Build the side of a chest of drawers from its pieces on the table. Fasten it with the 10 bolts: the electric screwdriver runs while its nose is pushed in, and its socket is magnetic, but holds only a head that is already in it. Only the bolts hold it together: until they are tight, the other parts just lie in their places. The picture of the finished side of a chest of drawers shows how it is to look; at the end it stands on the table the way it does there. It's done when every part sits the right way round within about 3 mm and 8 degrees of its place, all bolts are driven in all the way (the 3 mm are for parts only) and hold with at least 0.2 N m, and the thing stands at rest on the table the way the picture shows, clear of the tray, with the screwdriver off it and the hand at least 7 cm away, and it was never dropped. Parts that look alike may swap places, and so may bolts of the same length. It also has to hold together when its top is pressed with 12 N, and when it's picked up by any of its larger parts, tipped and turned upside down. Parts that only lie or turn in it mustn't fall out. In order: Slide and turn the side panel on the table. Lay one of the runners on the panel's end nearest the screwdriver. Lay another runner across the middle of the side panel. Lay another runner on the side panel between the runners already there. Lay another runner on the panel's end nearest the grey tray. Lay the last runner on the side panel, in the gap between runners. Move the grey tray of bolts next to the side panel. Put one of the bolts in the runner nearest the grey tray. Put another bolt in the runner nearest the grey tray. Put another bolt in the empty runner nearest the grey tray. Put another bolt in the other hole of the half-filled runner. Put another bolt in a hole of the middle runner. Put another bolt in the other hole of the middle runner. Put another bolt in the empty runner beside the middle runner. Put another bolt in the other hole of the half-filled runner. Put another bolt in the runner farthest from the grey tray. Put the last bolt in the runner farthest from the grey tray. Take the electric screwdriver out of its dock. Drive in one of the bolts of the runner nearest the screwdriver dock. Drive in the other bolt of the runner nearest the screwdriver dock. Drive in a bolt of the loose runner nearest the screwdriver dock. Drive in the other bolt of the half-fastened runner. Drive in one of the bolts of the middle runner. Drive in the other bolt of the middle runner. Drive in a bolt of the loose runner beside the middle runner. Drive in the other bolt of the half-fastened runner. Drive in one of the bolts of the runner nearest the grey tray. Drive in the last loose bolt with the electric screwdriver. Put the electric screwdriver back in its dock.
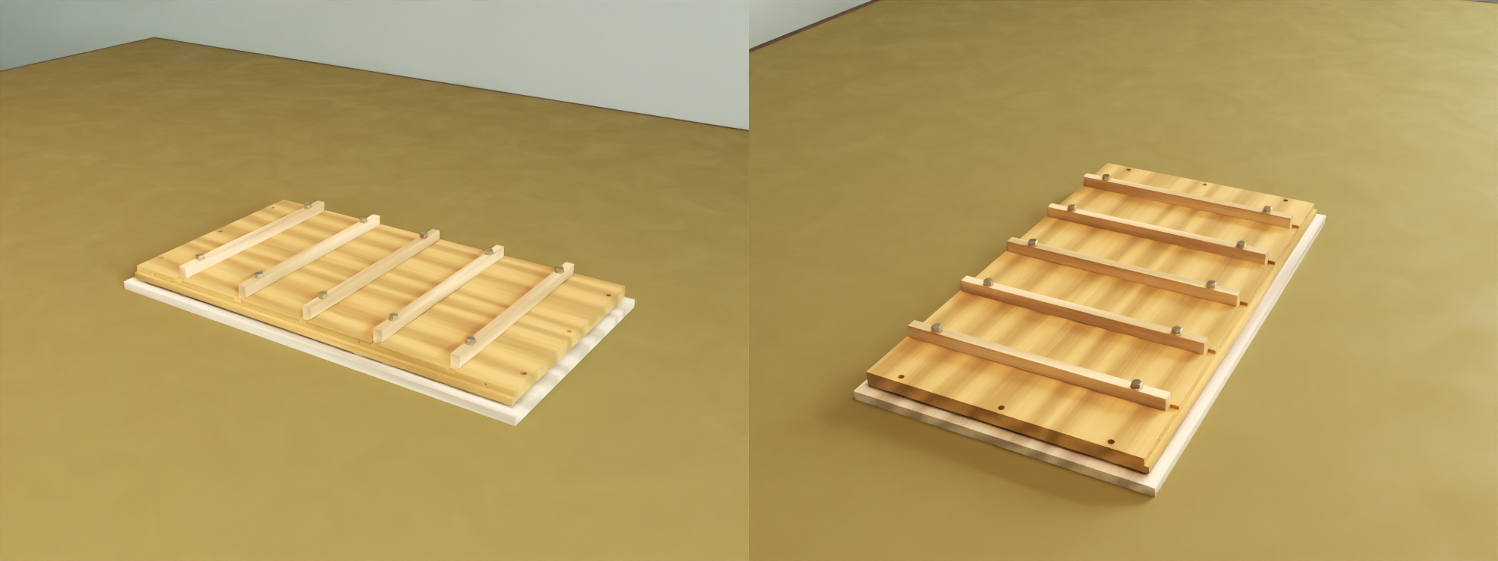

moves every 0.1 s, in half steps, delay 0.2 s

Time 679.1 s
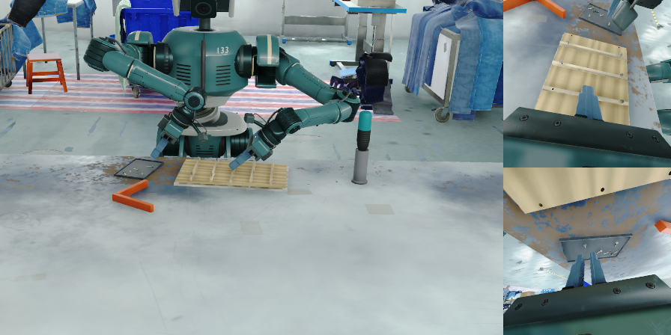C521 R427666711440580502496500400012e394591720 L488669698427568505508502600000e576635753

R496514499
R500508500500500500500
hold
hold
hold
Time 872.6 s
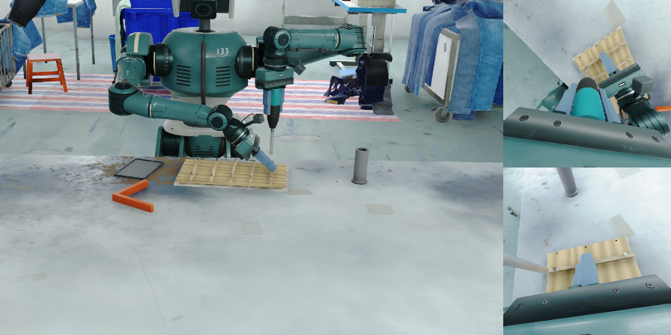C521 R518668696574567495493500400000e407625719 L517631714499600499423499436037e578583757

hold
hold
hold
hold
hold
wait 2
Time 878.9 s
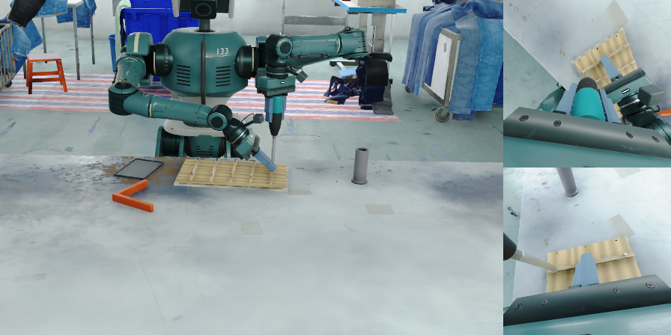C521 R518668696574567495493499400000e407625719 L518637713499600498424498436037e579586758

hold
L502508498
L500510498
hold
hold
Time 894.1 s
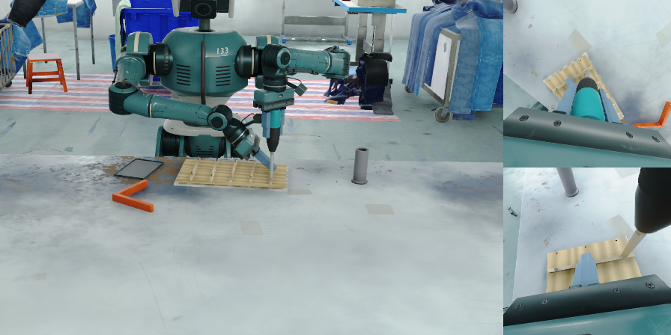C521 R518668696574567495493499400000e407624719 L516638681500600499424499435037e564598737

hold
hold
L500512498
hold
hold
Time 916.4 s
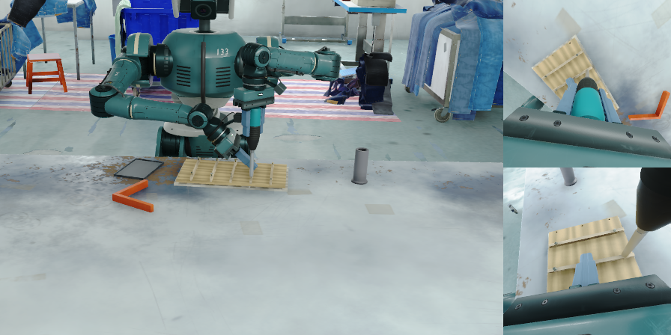C521 R504668697574567495493500400000e393627720 L502638682499600499423499436037e556598732

L498510498
R500510500
hold
R500508500
L500512498
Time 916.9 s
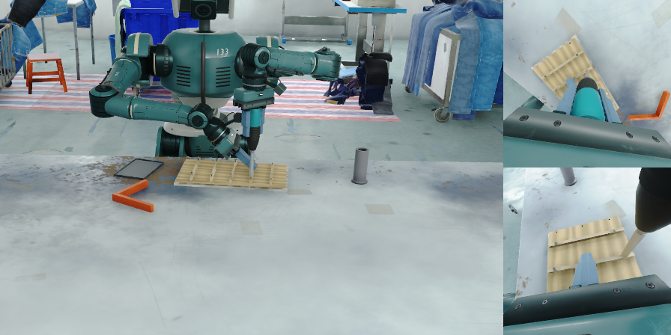C521 R504668697574567495493500400000e393627720 L502638682499600499423499436037e556598732

hold
R498510500
hold
hold
R500508500
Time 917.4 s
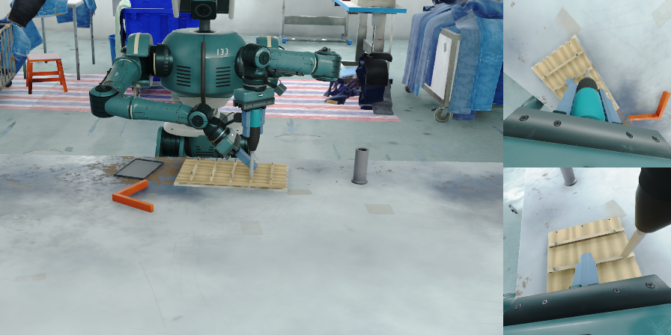C521 R504668697574567495493500400000e393627720 L502638682499600499423499436037e556599732

L498512498
R500510500
hold
hold
hold
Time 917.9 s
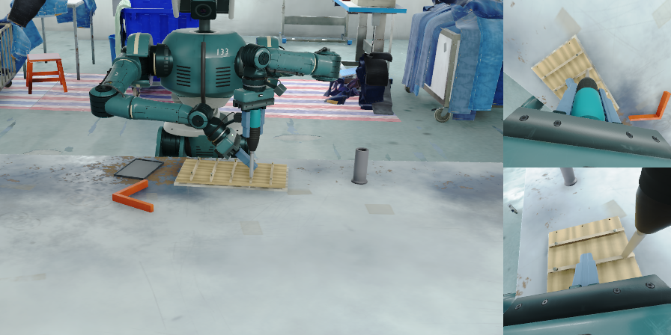C521 R504668697574567495493500400000e393627720 L502638682499600500423499436037e556599732

hold
L500512500
hold
hold
hold
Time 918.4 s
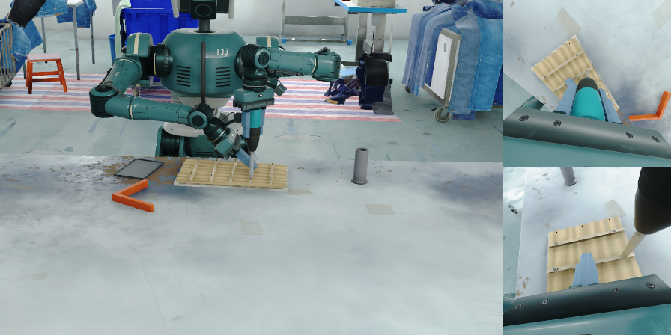C521 R504668697574567495493500400000e393627720 L502638682499600499423499436037e556599732

hold
L498512498
hold
hold
hold
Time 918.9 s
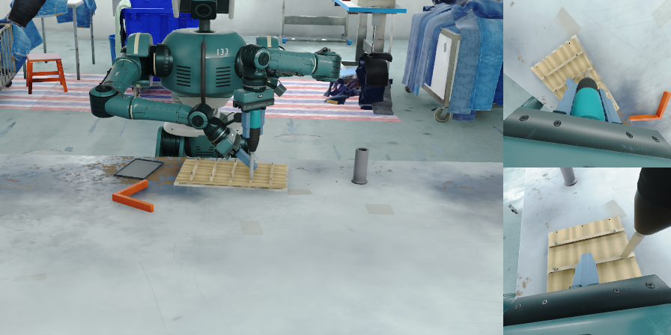C521 R504668697574567495493500400000e393627720 L502639682500600499423499436037e556599732

hold
L500512498
hold
hold
hold
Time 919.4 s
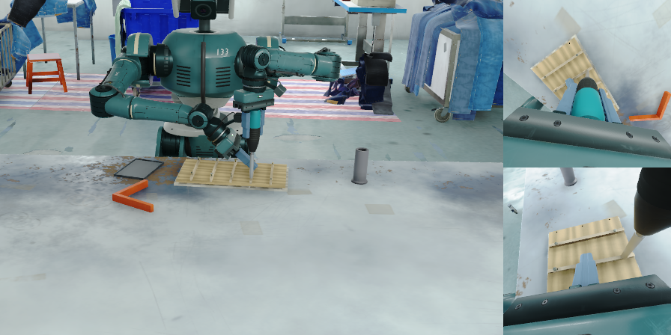C521 R504668697574567495493500400000e393627720 L502639682499600499423499436037e556599732

hold
hold
L498512498
hold
L500512498
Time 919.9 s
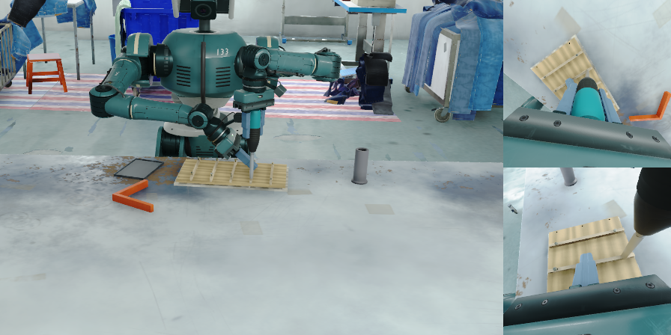C521 R504668697574567495493500400000e393627720 L502639682499600499424499435037e556599732

hold
hold
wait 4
Le496556491
hold
R498508498 L500512498
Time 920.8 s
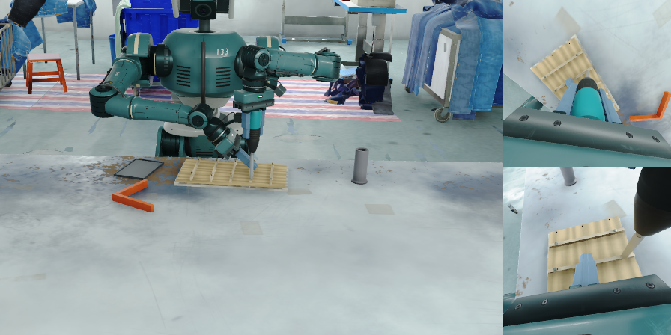C521 R504668697574567495493499400000e393627720 L502639682499600499423499436037e556603731

hold
hold
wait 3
L500508498
L500504498e504492503
L500498498
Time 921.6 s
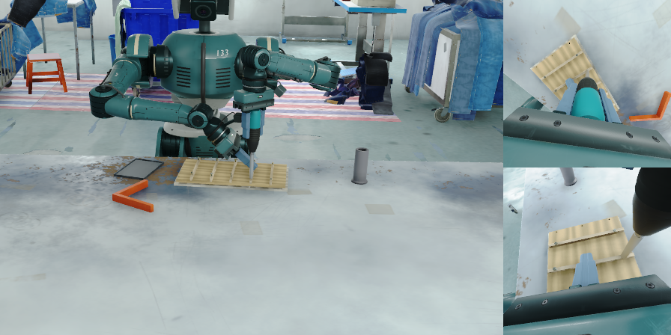C521 R504668697574567495493500400000e393627720 L502639682499600499423499436037e555605731

L500494498e501484504
R500510500 L500492498
L500488500e503480505
R498508502 L504478503
L508470510e510472510
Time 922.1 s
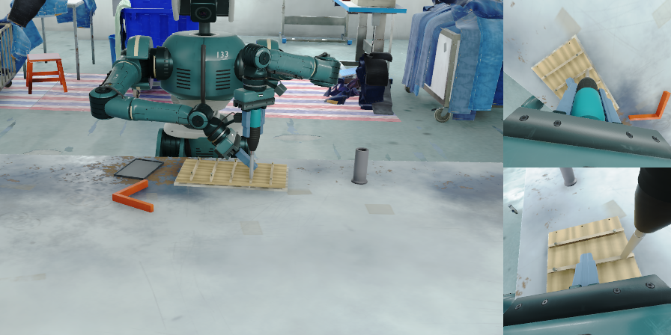C521 R504668697574567495493500400000e393628720 L502638682499600500423499436037e556601732

L520478522e523472521
L532480535e537474530
L534484547
L530486559
L518490567
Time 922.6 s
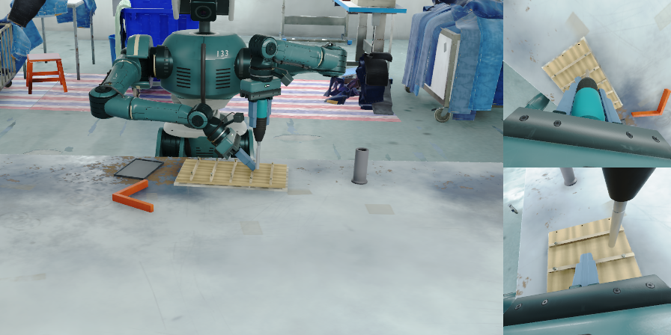C521 R504668697574567495493500400000e393627720 L508632689499600499423498436037e563595738

R500510500 L505492570
L492496566
R498508500 L480498559
L472500552
L470500541e496488499
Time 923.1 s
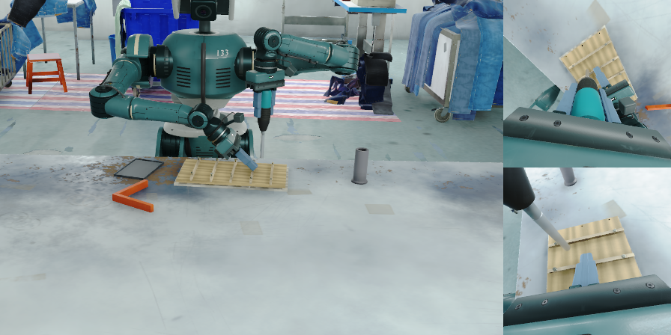C521 R504668697574567495493500400000e393628720 L508631708499600499423498436037e572595745

L476500528
L484500517
L493500507
hold
hold
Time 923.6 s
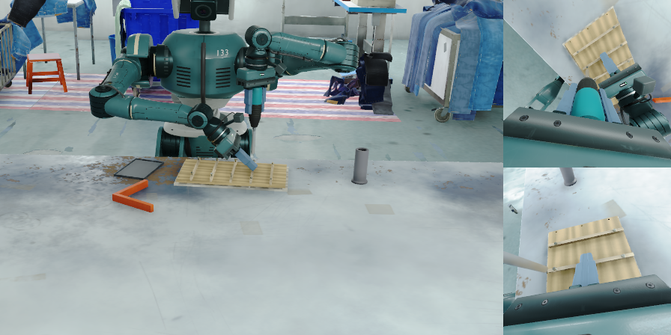C521 R504668697574567495493500400000e393627720 L503631715499600499423499436037e571594744

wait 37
L502502498
L505508495
L507510495
L505510497
L502510498
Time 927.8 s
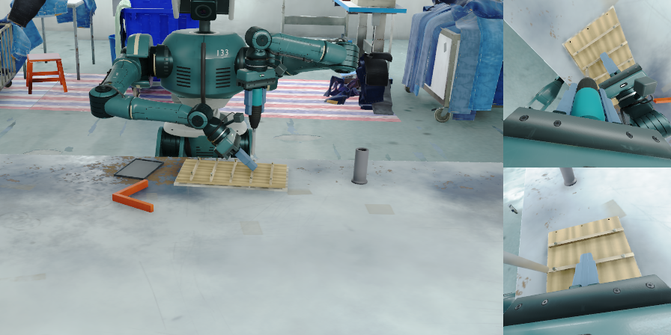C521 R504668697574567495493500400000e393627720 L504632714499600499423499436037e571595745

L500510498
L500508498
L500508500
L500510500
L500510500
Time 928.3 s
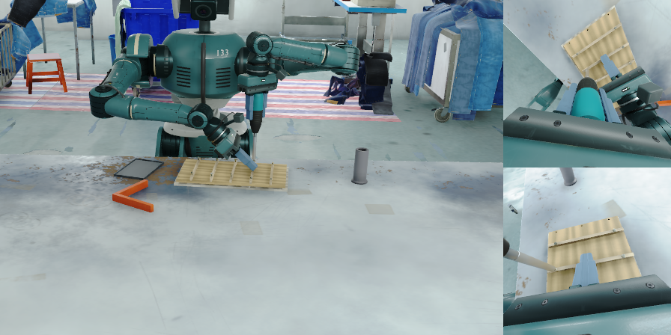C521 R504668697574567495493500400000e393627720 L504635714499600499423499436037e572596745

L500512500
hold
hold
L500508500
L500508500500500500500
